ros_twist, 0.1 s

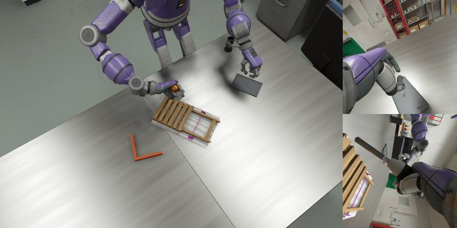R 457 -269 160, 89 27 -36, -23 96 14, 0, tips 36 65 102, 20 37 70, 5 35 70, -9 32 63. L 502 88 119, 20 -14 -97, -97 -17 -17, 4, tips 17 -33 106, 18 -61 108, 6 -44 74, -10 -40 66. Base. Camera 899 -590 1100, -39 22 -89, 55 84 -3

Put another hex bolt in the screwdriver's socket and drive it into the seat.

right_twist: {linear: {x: 0.000, y: 0.000, z: 0.000}, angular: {x: 0.00, y: 0.00, z: 0.00}}
right_gripper: {position: 0.000}
right_thumb: {thumb_x: 0.000, thumb_y: 0.000, thumb_z: 0.000}
right_index: {index_x: 0.000, index_y: 0.000, index_z: 0.000}
right_middle: {middle_x: 0.000, middle_y: 0.000, middle_z: 0.000}
right_ring: {ring_x: 0.000, ring_y: 0.000, ring_z: 0.000}
left_twist: {linear: {x: -0.004, y: 0.048, z: -0.063}, angular: {x: -0.12, y: 0.25, z: 1.18}}
left_gripper: {position: 0.004}
left_thumb: {thumb_x: 0.000, thumb_y: 0.000, thumb_z: 0.000}
left_index: {index_x: 0.000, index_y: 0.000, index_z: 0.000}
left_middle: {middle_x: 0.000, middle_y: 0.000, middle_z: 0.000}
left_ring: {ring_x: 0.000, ring_y: 0.000, ring_z: 0.000}
cmd_vel: {linear: {x: 0.000, y: 0.000}, angular: {z: 0.00}}
